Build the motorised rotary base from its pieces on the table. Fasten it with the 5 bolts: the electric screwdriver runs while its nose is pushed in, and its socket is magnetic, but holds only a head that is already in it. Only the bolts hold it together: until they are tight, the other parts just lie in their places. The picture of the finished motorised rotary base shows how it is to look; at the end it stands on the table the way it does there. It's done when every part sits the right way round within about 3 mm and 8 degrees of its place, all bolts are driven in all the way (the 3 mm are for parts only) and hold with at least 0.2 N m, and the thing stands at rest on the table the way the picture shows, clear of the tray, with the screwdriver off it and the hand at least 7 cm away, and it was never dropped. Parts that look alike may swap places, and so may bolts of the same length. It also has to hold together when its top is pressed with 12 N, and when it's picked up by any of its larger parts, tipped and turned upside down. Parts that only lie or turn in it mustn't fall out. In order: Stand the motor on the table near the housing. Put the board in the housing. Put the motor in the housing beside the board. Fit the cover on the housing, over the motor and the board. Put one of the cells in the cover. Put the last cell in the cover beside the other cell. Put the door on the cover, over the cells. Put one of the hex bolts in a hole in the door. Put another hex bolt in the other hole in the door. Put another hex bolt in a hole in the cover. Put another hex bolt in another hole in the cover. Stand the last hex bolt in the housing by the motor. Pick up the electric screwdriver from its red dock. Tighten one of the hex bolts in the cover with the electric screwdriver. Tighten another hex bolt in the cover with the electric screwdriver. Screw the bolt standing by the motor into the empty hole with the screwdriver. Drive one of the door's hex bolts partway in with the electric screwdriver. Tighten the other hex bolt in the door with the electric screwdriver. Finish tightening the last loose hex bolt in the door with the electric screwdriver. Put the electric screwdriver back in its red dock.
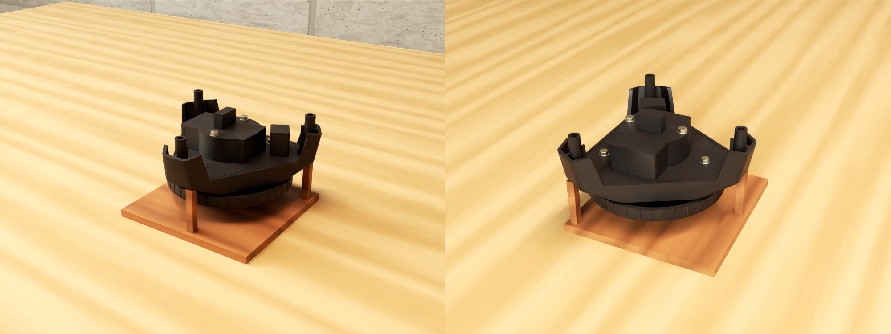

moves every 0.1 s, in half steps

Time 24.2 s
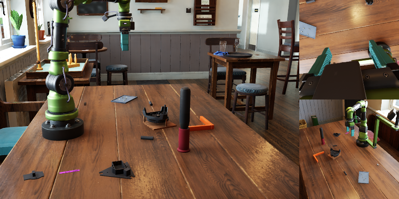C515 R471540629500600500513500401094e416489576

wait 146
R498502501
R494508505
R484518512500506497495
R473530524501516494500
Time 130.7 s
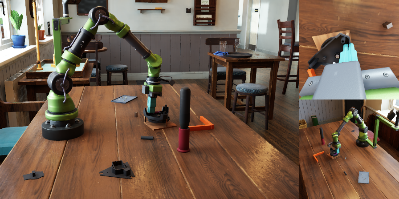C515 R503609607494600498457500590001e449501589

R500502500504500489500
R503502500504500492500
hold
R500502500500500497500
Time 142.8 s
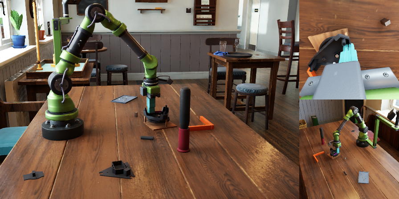C515 R503609607501600509459492591001e447499585

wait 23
R501502502500500500514
R501502502500500500507
hold
R500500500
hold
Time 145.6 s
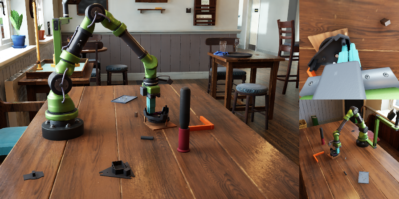C515 R503609607501600509459492591007e447499585

R500500500
hold
hold
hold
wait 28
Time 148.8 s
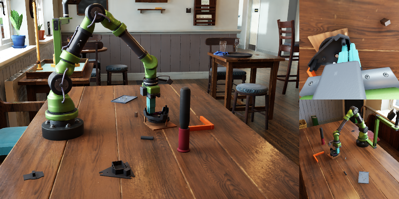C515 R503609607501600509459492591007e447499585

hold
hold
hold
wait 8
R500494500
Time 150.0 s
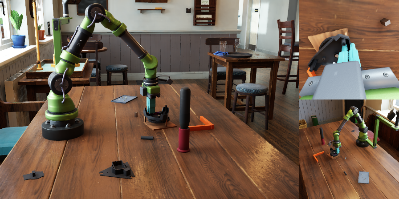C515 R503609607501600509459492591007e447499585

R499488498500500500509
R492474496496500501500
R484462492488500501515
R484462492488500501500
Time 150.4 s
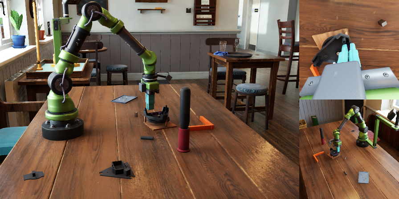C515 R501603606500600505459496591007e442497585

R487472493490500503500
R492484493493500500500
R496494498497500500500
hold
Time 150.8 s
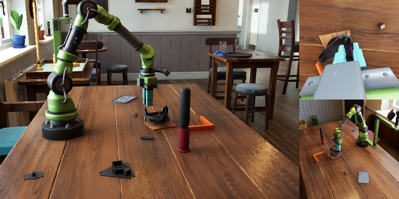C515 R499599605500600500460500591022e439495585

hold
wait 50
R498500501
R493500508500496500500
R484500522500488500500
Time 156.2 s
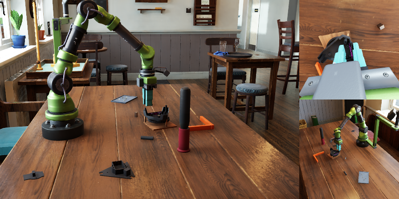C515 R498599606500600500458500591022e439495585

R469500542500478500500
R455502560500466500500
R446508571500458500500
R450518569500460500500
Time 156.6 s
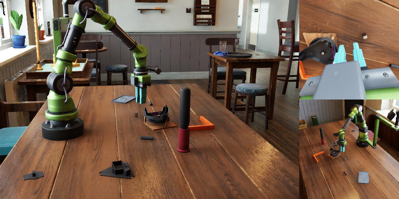C515 R489600618500600500438500578022e436495587

R463538551500472500500
R479548531501484502500
R490538513
R495522504
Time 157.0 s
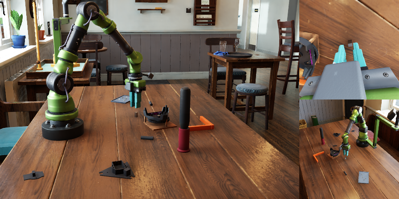C515 R484608625499600500427499569022e439497592

R498510501
hold
hold
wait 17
R500504500
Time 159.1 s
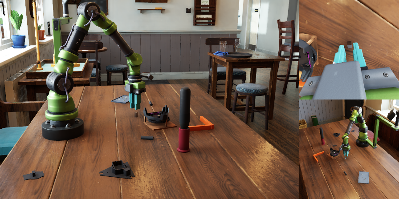C515 R483610626499600500427499569022e439497592

R499514498499498498500e512504499
R499524498
R502530499
R500526500
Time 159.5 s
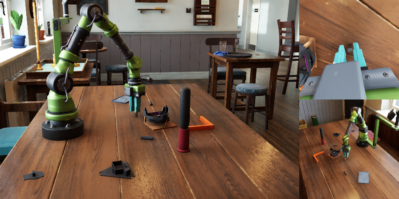C515 R483614625500600500427500568022e442499593

R500518500
R500510500
hold
hold
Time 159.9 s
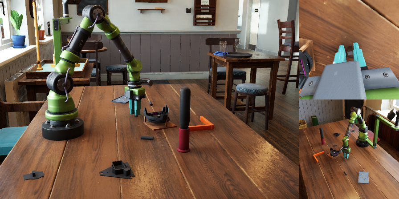C515 R483617625500600500427500568022e443500594

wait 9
R500500500500498500492
hold
hold
R500500500500500500494
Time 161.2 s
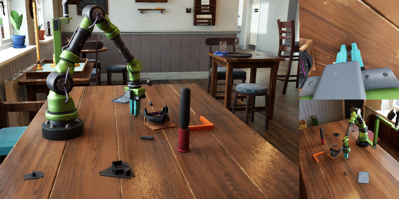C515 R483617625500600500426500567014e443500594

hold
hold
hold
R500500500500500500496
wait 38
R500496500
R500484500
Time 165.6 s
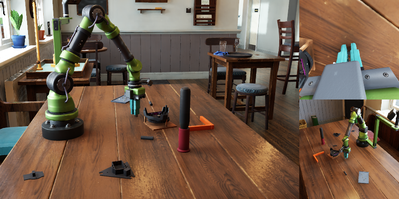C515 R483616625500600500426500568011e443500594

R502470499
R503460498
R512450493
R529438482501498494500
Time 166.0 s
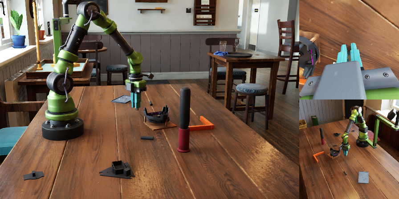C515 R485606624501600500426500567011e439497590

R550442469501496489500
R571466458501496484500
R587488449501494482500
R589498445501492479500
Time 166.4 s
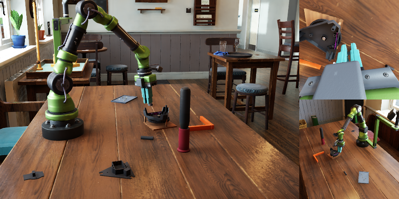C515 R502600614513599501424509564011e438495586

R581500451501492479500
R567502459502494483500
R549506472501496489500
R526516485501498494500
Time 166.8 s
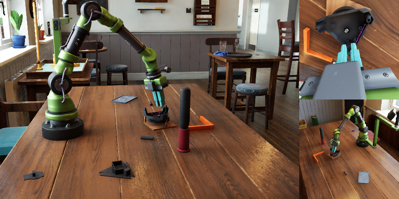C515 R515601607523597503423516561011e443497584

R509522495
R503522500
R500518500
hold
